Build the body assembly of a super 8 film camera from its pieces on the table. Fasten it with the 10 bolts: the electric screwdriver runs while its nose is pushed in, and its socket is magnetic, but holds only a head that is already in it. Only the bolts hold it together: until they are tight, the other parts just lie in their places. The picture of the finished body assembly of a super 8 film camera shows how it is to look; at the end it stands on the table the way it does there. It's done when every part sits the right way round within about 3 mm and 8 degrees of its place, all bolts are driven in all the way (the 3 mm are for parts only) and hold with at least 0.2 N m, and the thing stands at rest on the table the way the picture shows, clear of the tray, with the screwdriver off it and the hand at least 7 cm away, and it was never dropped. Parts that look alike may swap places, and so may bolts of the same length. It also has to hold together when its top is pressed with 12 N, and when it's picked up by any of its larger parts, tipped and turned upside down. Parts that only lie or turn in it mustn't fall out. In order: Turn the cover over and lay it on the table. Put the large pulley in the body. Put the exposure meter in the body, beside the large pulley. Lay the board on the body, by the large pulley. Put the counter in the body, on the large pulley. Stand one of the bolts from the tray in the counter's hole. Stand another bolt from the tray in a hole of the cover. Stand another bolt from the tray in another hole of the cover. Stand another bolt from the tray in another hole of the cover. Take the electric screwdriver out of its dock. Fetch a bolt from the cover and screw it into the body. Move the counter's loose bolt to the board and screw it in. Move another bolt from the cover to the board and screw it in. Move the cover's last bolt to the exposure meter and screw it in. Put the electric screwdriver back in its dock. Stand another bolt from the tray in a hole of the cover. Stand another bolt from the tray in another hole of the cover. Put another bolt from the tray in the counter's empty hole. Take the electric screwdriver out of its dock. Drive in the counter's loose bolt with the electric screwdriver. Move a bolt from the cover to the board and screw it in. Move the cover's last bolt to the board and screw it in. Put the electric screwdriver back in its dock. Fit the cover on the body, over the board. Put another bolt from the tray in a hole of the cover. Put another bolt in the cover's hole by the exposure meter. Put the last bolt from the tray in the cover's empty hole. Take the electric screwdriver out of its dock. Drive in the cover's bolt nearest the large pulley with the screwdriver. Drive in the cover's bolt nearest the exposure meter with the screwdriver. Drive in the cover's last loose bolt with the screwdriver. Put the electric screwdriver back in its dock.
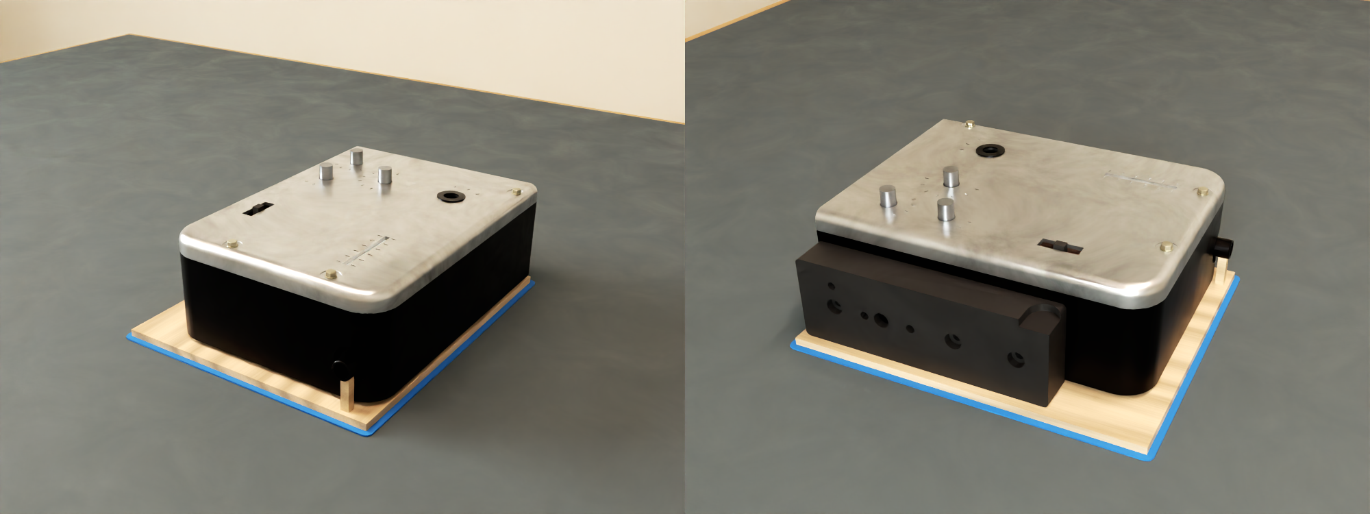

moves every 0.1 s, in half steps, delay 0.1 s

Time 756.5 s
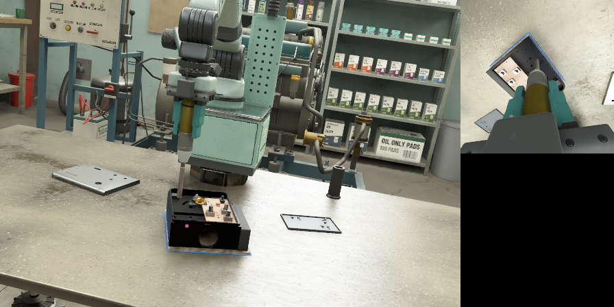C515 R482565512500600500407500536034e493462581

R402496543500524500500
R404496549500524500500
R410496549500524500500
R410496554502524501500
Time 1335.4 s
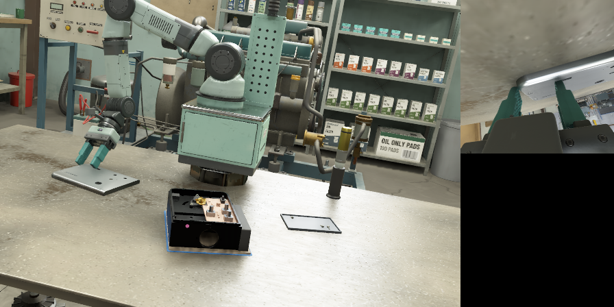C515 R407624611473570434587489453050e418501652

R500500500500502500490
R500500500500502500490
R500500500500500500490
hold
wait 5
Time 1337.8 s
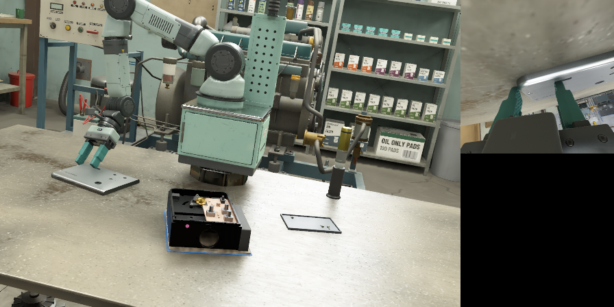C515 R407623611474573437587489452050e419499651

R495478496517502490500
R494470493523500486500
R494464489528500484500
R494462484530500480500
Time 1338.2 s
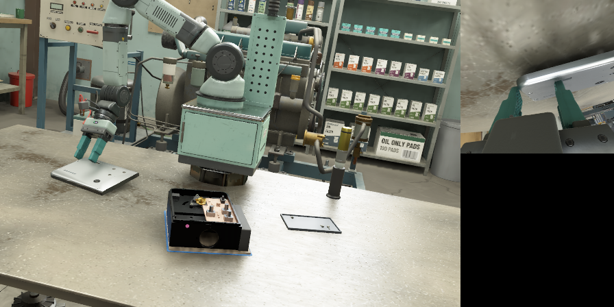C515 R406617610480584449586490450050e424487641

R494466484527500481500
R495474487523500486500
R495476487522500488500
R491476485522500488500
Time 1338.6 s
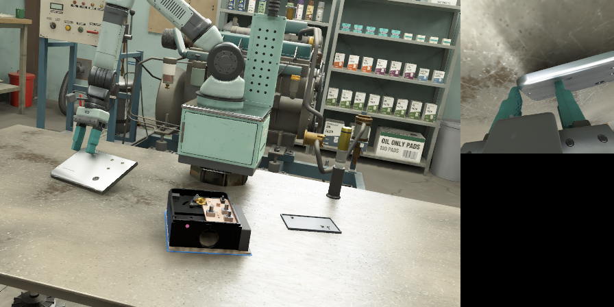C515 R405611607491594467585490448050e430477635

R491476481523500486500
R490472476528502484500e547492351
R488472476532502481500
R485472474534502482500
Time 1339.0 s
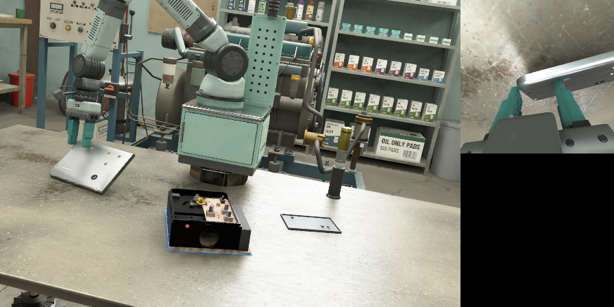C515 R402605603502599487584491447050e440475606

R484472472534500480500
R482476471534500480500
R484478470536502482500
R483478467534502482500
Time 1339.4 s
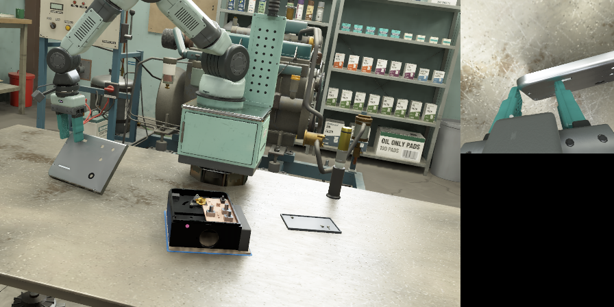C515 R398599595517597516583495444050e448485584

R484478465531500483500
R484476472528500484500
R488468478521500487500
R493464486512500492500
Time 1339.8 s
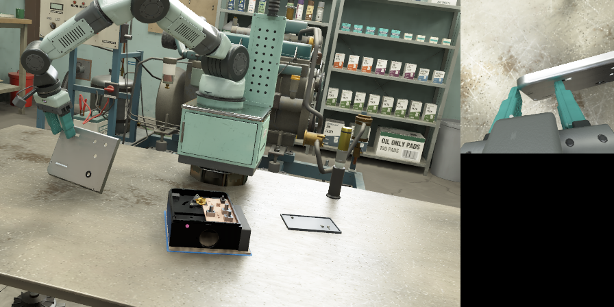C515 R395594590526591533582497443050e448496576

R497460492506500496500
R499464497503500497500
R498472499
R500484500
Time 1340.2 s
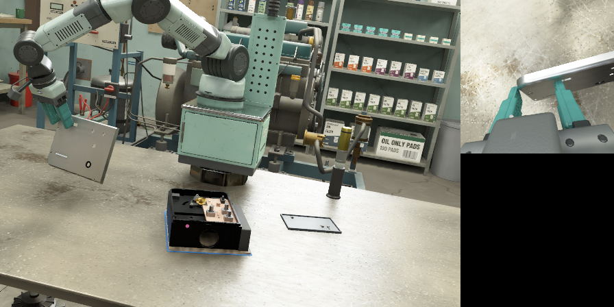C515 R395587589528589536582497443050e449494576

R500492500
hold
hold
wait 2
R500500500499500497500
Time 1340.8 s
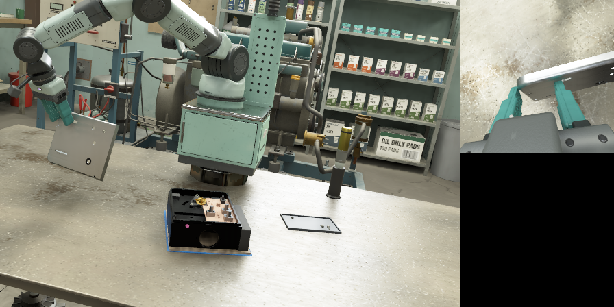C515 R395586589528589536582497443050e449494576

hold
hold
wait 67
R500492500
R502486501
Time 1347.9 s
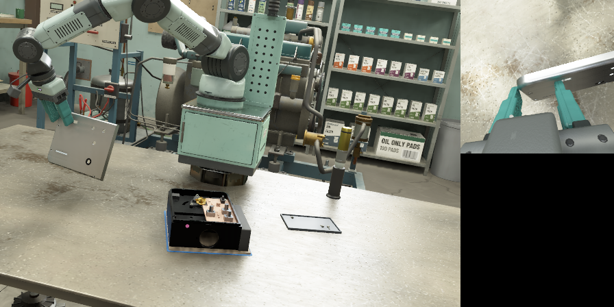C515 R395586589528589536582497443050e449494576

R502472501
R502458501
R503448497498494499500
R508446492498488499500
